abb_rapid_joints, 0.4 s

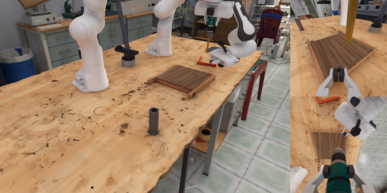R joints 25 22 26 93 -10 68 -36, 505 125 326, 0 0 -100, 100 0 0, 35. L joints -11 45 18 104 46 86 32, 540 141 102, -58 -77 -25, -80 60 -2, 2. Camera 935 -1072 560, -51 70 -50, 80 59 0
T_ROB_R: MoveAbsJ [25.3,21.6,26.1,92.6,-10.0,68.4,-36.5], vmax, fine, tool0;
T_ROB_R: g_MoveTo 35.4;
T_ROB_L: MoveAbsJ [-10.7,45.2,17.9,104.1,46.2,86.2,31.6], vmax, fine, tool0;
T_ROB_L: g_MoveTo 1.9;

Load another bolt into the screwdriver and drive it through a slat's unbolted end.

T_ROB_R: MoveAbsJ [25.4,21.6,26.1,92.2,-10.0,68.8,-36.4], vmax, fine, tool0;
T_ROB_R: g_MoveTo 0.3;
T_ROB_L: MoveAbsJ [-15.2,42.1,19.9,113.2,54.7,87.7,29.1], vmax, fine, tool0;
T_ROB_L: g_MoveTo 2.8;
